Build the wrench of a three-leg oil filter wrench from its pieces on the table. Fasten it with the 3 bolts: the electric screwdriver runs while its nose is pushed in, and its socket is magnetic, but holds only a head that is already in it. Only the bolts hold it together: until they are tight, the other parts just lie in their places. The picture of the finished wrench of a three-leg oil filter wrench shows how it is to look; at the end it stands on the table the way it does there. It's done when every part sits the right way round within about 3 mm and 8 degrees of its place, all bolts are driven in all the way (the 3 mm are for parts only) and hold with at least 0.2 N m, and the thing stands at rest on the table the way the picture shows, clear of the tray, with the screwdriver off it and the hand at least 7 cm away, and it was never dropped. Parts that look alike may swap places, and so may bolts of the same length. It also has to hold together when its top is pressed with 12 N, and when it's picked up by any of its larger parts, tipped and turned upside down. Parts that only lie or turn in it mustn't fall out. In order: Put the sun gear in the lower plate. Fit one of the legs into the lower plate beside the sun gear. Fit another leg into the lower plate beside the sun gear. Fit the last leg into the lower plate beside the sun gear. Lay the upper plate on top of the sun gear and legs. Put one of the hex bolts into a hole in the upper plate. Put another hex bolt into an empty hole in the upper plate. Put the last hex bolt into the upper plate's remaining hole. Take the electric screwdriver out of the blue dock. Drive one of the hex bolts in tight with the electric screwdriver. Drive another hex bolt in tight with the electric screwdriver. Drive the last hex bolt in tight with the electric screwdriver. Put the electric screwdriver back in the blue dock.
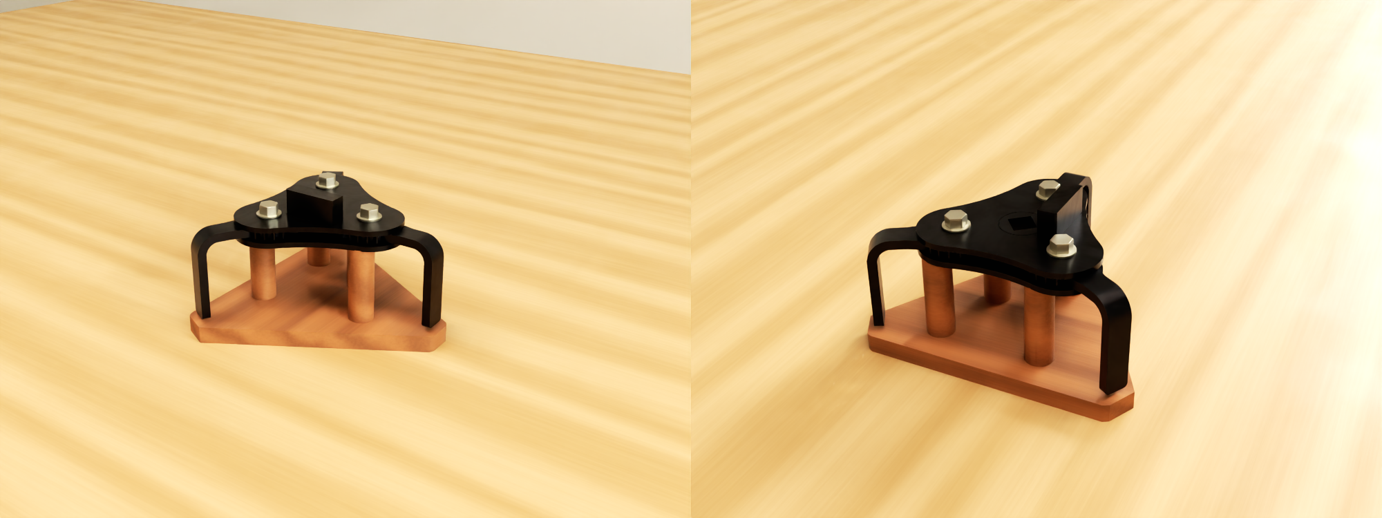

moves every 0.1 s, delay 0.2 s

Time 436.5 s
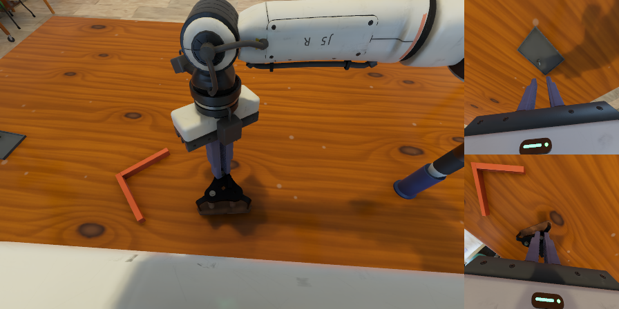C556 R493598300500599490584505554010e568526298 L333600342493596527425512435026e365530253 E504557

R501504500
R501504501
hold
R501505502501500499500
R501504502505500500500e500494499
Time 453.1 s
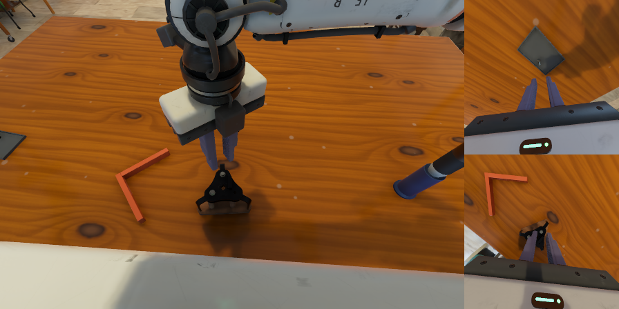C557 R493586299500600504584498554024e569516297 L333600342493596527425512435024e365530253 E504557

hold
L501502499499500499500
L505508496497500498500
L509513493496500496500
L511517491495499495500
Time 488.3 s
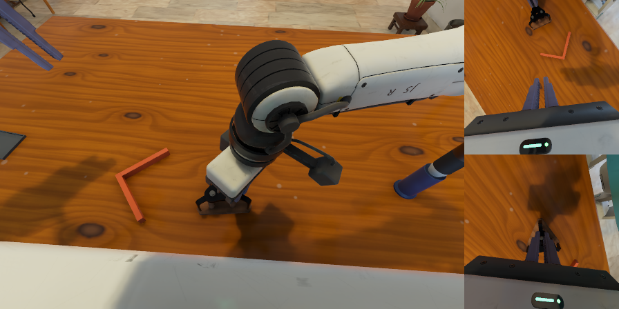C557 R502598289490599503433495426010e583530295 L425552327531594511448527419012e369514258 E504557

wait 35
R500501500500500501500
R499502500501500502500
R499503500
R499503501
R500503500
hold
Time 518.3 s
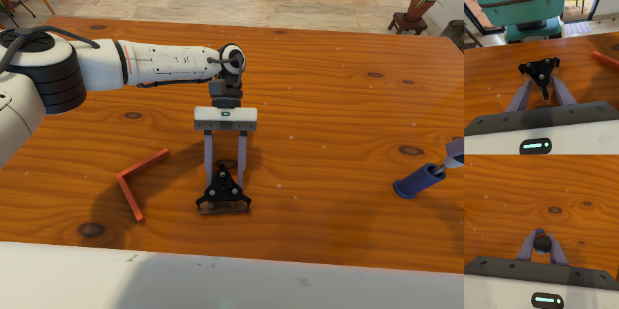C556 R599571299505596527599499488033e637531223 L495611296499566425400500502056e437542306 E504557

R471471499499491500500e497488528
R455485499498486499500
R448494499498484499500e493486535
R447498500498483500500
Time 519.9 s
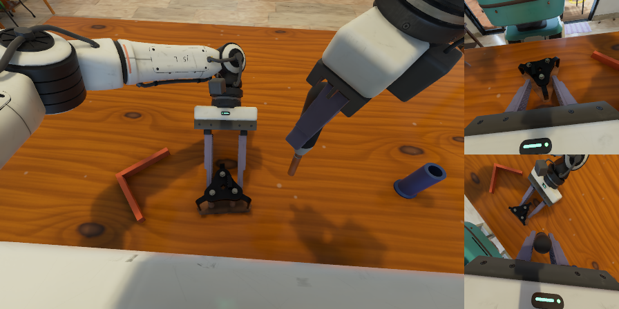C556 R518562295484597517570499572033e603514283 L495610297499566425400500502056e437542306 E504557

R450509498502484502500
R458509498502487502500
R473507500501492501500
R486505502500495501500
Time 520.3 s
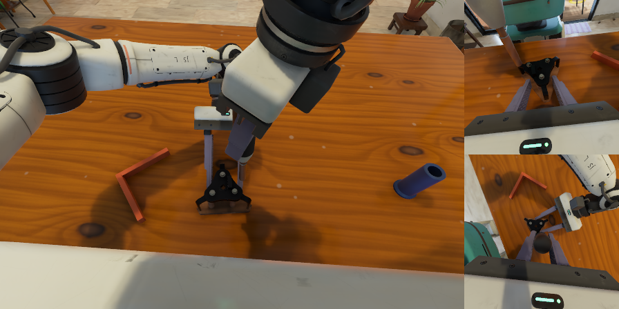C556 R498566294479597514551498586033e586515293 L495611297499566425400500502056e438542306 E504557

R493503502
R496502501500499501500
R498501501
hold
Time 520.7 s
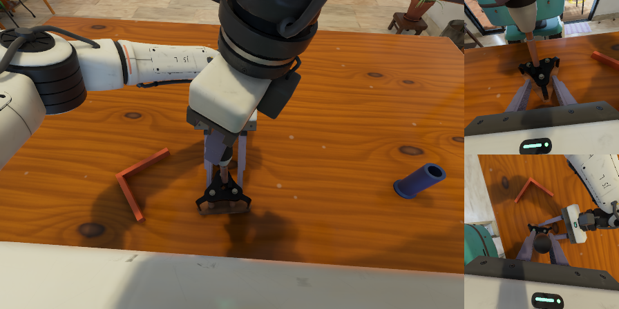C556 R493568294477596513546499589033e582516294 L495610297499566425400500502056e438542306 E504557

R500500501
R500500501500500500500
hold
hold
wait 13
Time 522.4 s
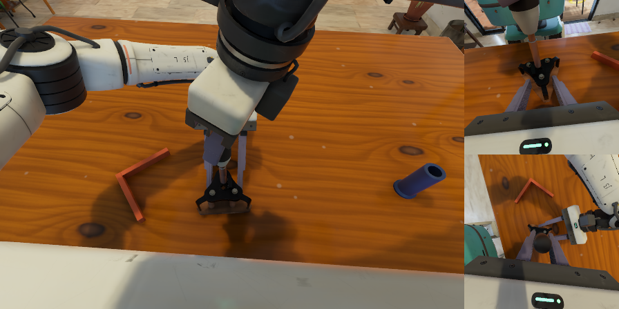C556 R493568294477596514546499589033e582517294 L495610297499566425400500502056e438542306 E504557

hold
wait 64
R501500500
R507499496
R513499492
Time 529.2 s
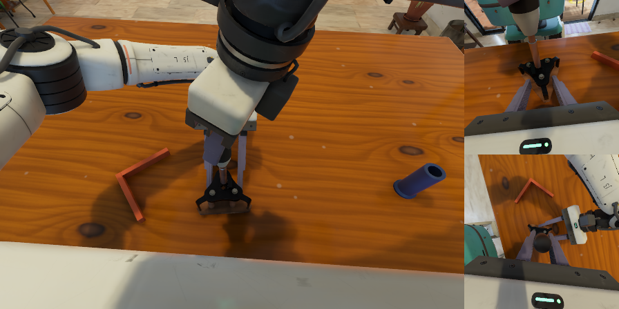C556 R493568294477596514546499589033e582517294 L495610297499566425400500502056e438542306 E504557

R513500492
R510503494
R505504497
R502504499
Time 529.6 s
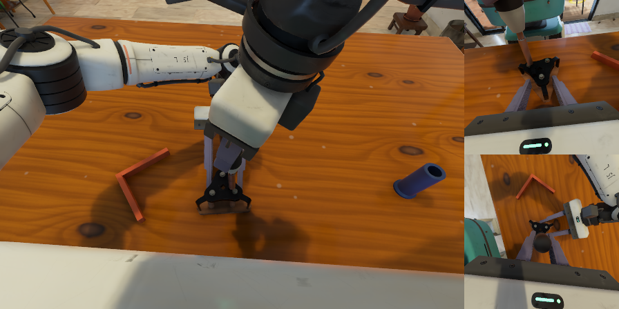C556 R498569290477596514546499589033e587517293 L495611297499566425400500502056e437542306 E504557

R500504501
R500504501
R500505501
R500506501
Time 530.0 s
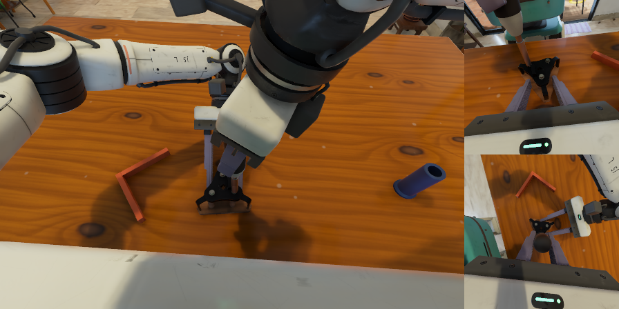C556 R498570290476596513546499589033e588518293 L495611297499566425400500502056e438542306 E504557

R500506501
R501506501
R501506501
hold
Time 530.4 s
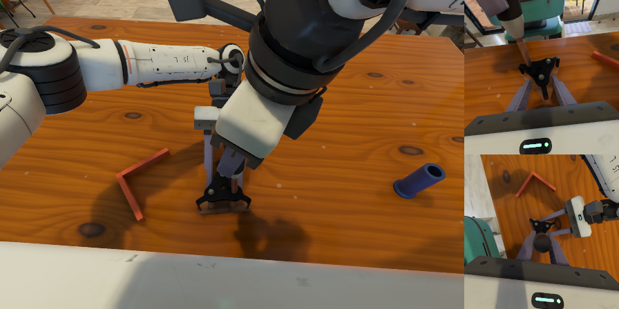C556 R498571290477596514546499589033e588519293 L495611297499566425400500502056e438542306 E504557

R500504501
R500505501
R500506502
R500506502
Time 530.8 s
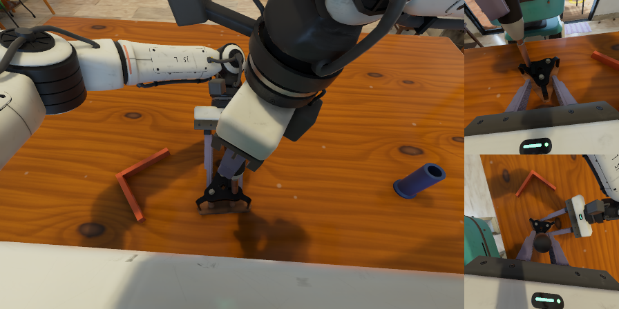C556 R498572290477596513546499589033e588519293 L495611297499566425400500502056e438542306 E504557

R500506502
R500506501
R500506501
hold
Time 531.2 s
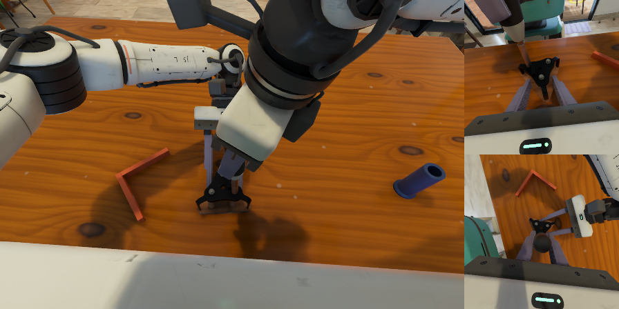C556 R498572290477596513546499589033e588519293 L495611297499566425400500502056e437542306 E504557

R501506501
hold
R500507501
hold
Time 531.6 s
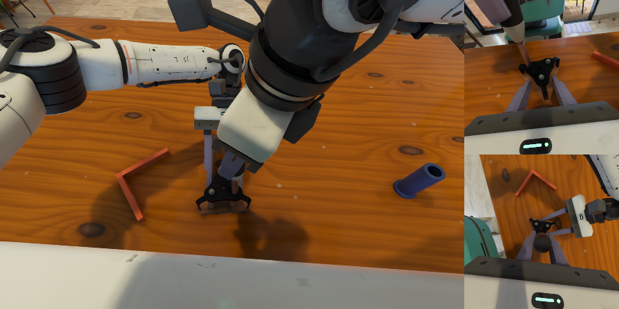C556 R499573290476596514546499589033e588519293 L495611297499566425400500502056e438542306 E504557

hold
hold
hold
hold
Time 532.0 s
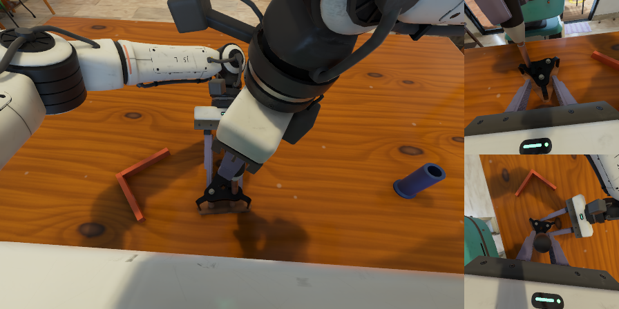C556 R498573290477596514546499589033e588519293 L495611297499566425400500502056e437542306 E504557

hold
R500506502
hold
R500506501
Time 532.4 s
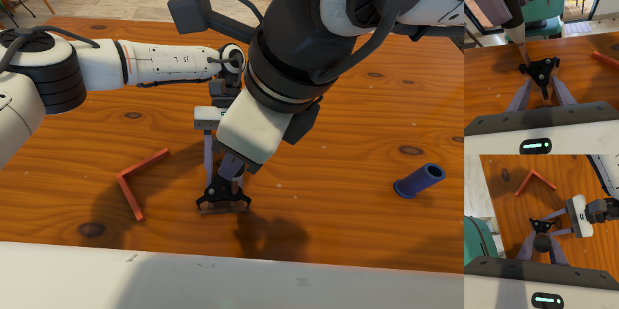C556 R498573290477596513546499589033e588520293 L495611297499566425400500502056e437542306 E504557

R500506501
hold
R500506502
R501507502
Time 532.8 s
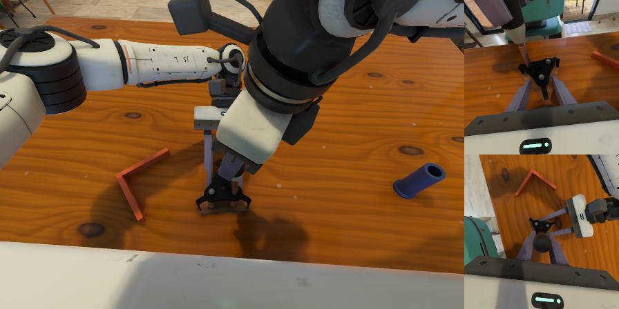C556 R498573290477596513546499589033e588520293 L495611297499566425400500502056e437542306 E504557

hold
hold
R500506502
hold
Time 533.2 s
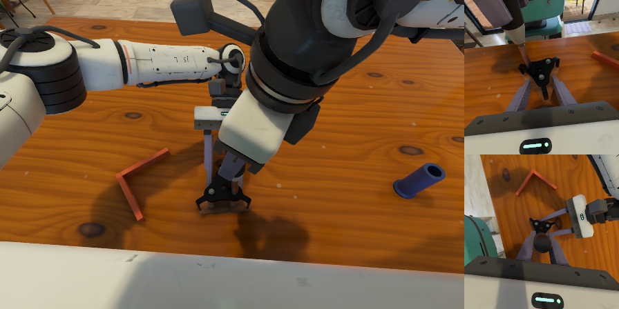C556 R499573290476596513546499589033e588520293 L495611297499566425400500502056e437542306 E504557

hold
hold
hold
hold
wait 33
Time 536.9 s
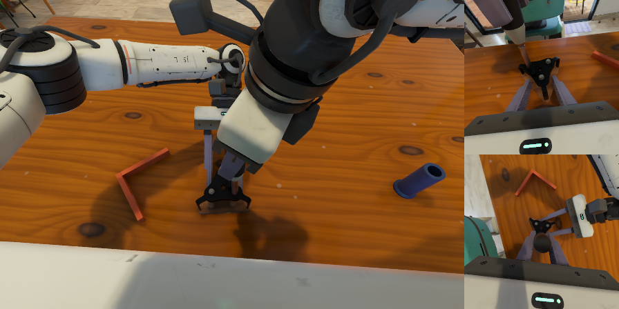C556 R498573290477596513546499589033e588520293 L495611297499566425400500502056e437542306 E504557

hold
hold
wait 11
R500502501
R501494501
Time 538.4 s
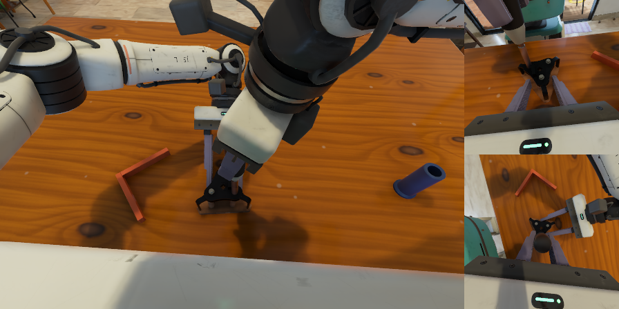C556 R498573290477596513546499589033e588520293 L495611297499566425400500502056e437542306 E504557

R499488504
R495487510
R490489516e491492502
R485495523
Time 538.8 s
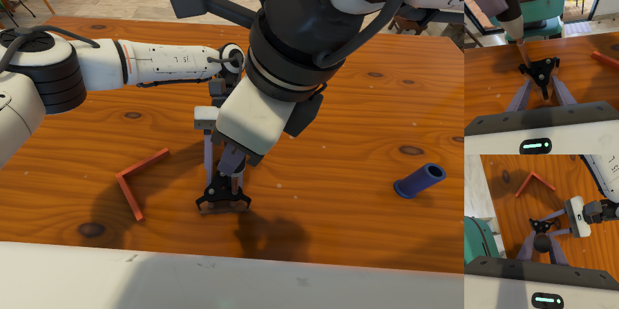C556 R498569291478597513546499589033e586518293 L495610297499566425400500502056e437542306 E504557

R488501520
R492503514
R495504507
R498504503
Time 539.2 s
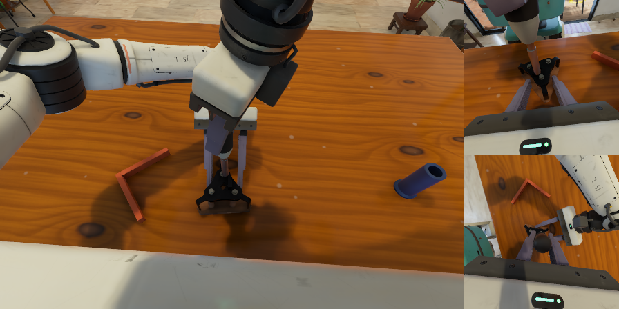C556 R493568299477596513546499589033e582517294 L495610297499566425400500502056e437542306 E504557

R500504501
R500504501
R500504501
R500505500
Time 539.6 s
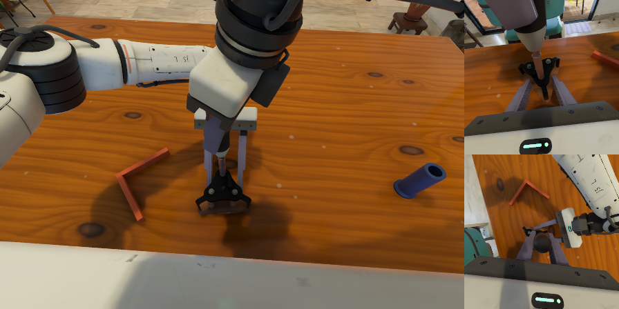C556 R492570300477596514546499589033e582518295 L495610297499566425400500502056e437542306 E504557

R500505500
R500506500
R500507501
hold
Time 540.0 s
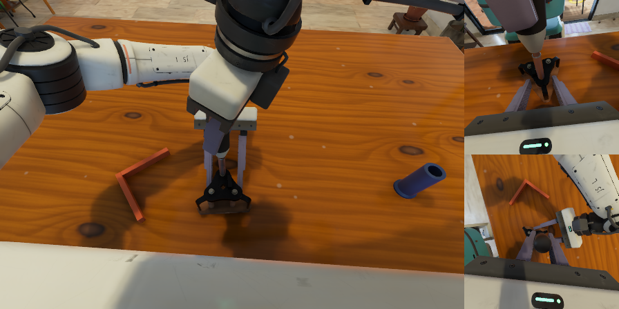C556 R492571300477596514546498589033e582518295 L495610297499566425400500502056e437542306 E504557

R500506501
R501507502
R500505501
R500506501
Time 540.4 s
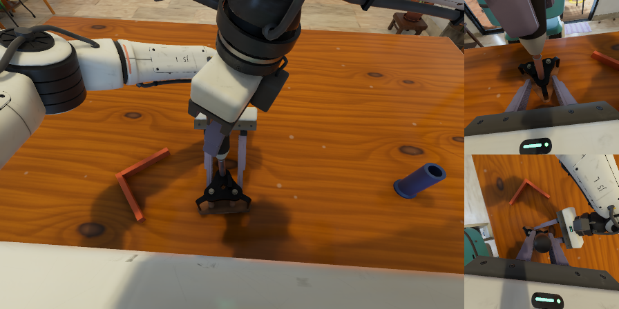C556 R492572300476596513546499589033e582519295 L495610297499566425400500502056e437542306 E504557

hold
R500506502
R500506502
R501506501
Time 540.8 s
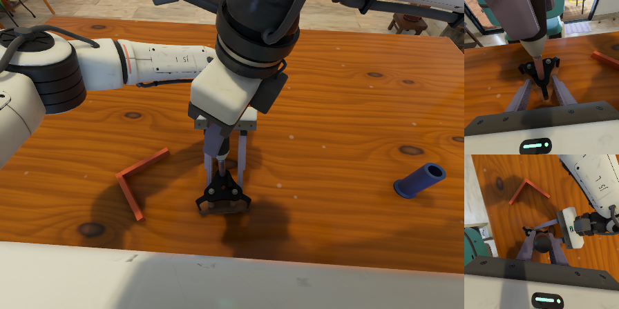C556 R492572300477596513546499589033e582519295 L495610297499566425400500502056e437542306 E504557

hold
hold
R500506502
hold
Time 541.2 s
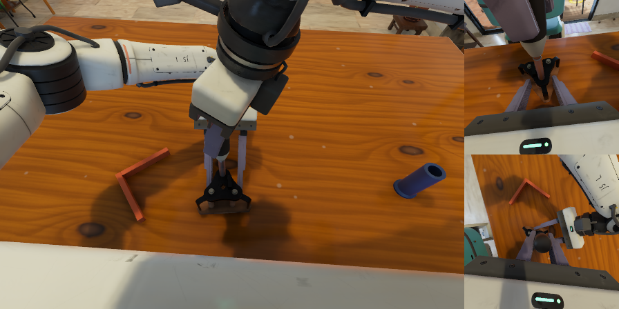C556 R492572300476596514546499589033e582520295 L495610297499566425400500502056e437542306 E504557

R500506501
hold
hold
R500506501
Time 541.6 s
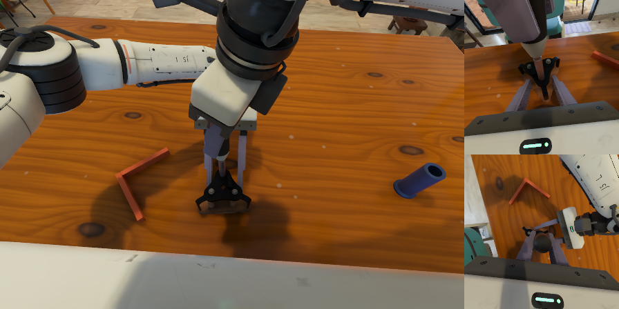C556 R492573300477596514546499589033e582520295 L495610297499566425400500502056e437542306 E504557

hold
hold
hold
R501506501
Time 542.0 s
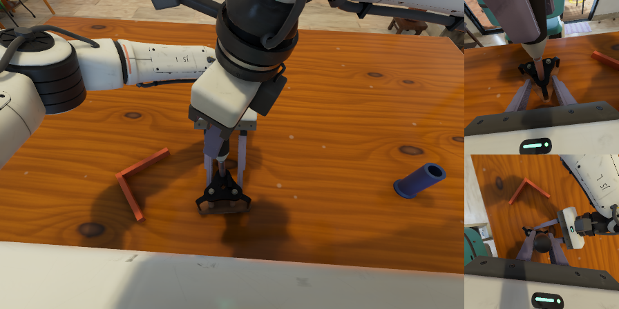C556 R492573300477596514546499589033e582520295 L495610297499566425400500502056e437542306 E504557

hold
hold
hold
R500506501
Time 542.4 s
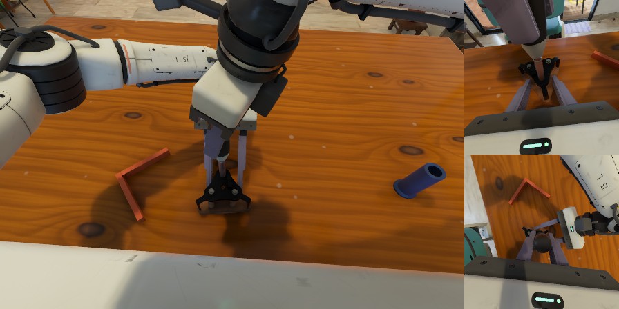C556 R492573300476596514546499589033e582520295 L495610297499566425400500502056e437542306 E504557

hold
hold
hold
hold
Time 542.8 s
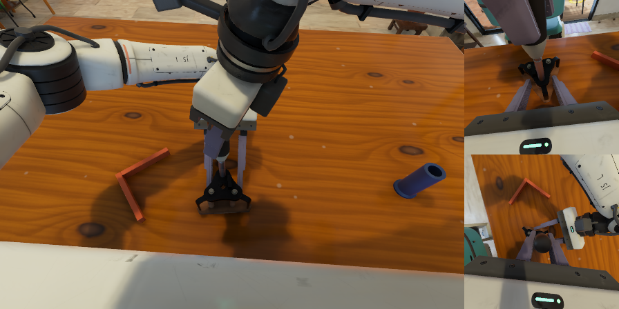C556 R492573300476596514546499589032e582520295 L495610297499566425400500502056e437542306 E504557

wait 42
R501503501
R501497501
R500491500499500499500
R495488497497500498500
R490487493495500496500
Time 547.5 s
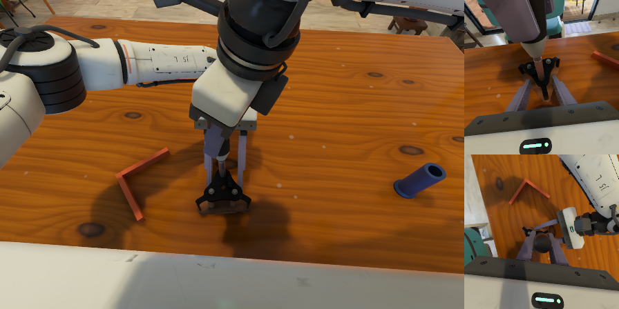C556 R492572299476596514546499589032e582519295 L495610297499566425400500502056e437542306 E504557

R485494490493500495500
R483500489492500495500
R488504492494500497500
R493505496497500499500
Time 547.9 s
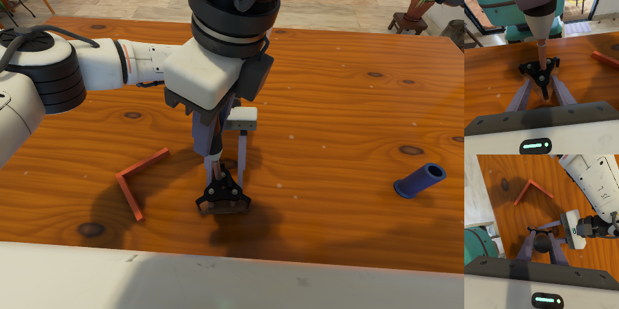C556 R487568296483598505546504589032e571516297 L495610297499566425400500502056e437542306 E504557

R498504498
R499503500
R500503501
R500503500
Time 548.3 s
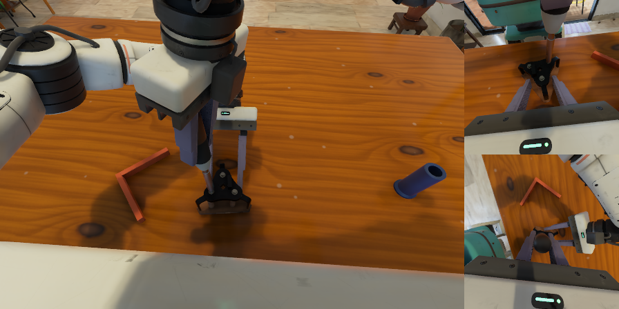C556 R484570293485599501546506588032e569517297 L495610297499566425400500502056e437542306 E504557

R500503500
R500504500
R500505501
R501505501
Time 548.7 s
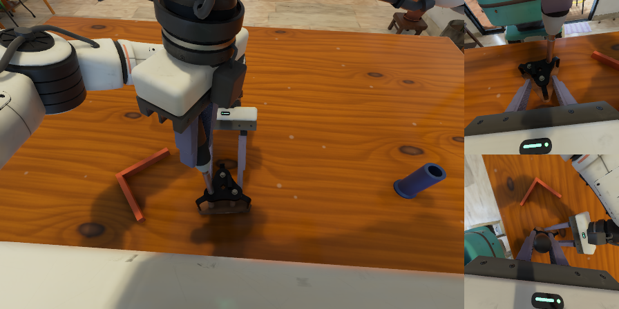C556 R484570293484599501546507588032e569517297 L495610297499566425400500502056e437542306 E504557

R501505500
R501505500
R500505501500500499500
R501503500501500500500
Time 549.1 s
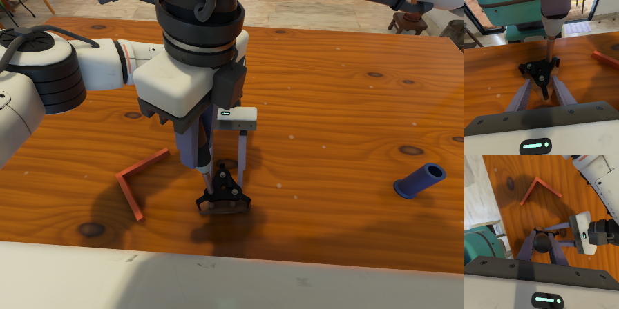C556 R484571293484599500546507588032e569518298 L495610297499566425400500502056e437542306 E504557

R503501498503500502500
R504501496505500503500
R505501495506500504500e513495497
R505502495506500503500
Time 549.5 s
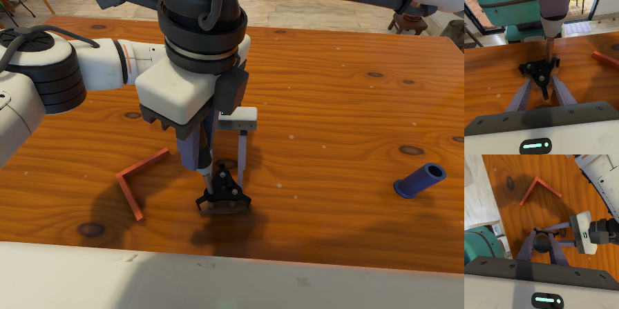C556 R485571292482598504546505589032e572517297 L495610297499566425400500502056e437542306 E504557

R504503496505500503500
R503504497504500502500
R502505499
R501506501
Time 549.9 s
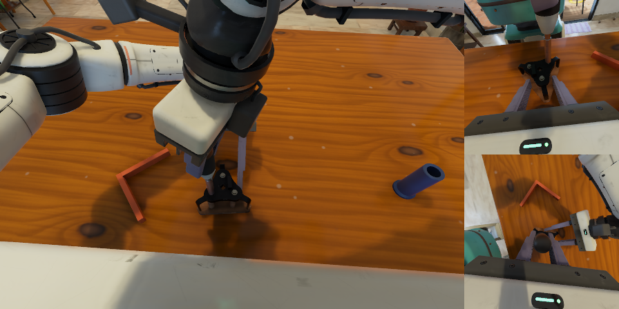C556 R487572290477596513546500589032e576517296 L495611297499566425400500502056e438542306 E504557

R501506501
R501506501
R500507501
hold
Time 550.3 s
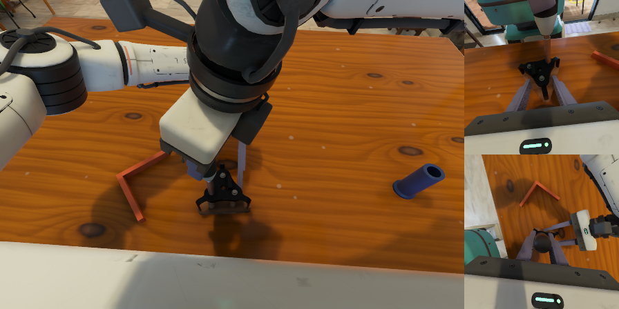C556 R487572289476596513546499589032e576517296 L495611297499566425400500502056e438542306 E504557

hold
hold
R501507501
hold
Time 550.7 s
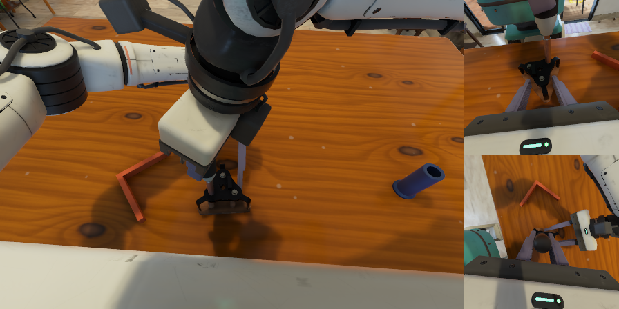C556 R487573289476596513546499589032e576517296 L495611297499566425400500502056e438542306 E504557

R501507502
hold
hold
R501507502
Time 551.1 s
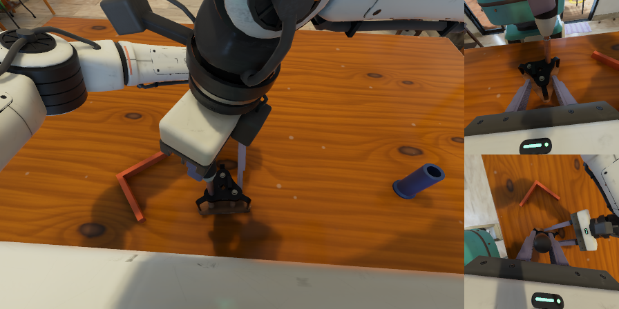C556 R487573289476596514546499589032e576517296 L495611297499566425400500502056e438542306 E504557

R500507501
hold
hold
R501507502
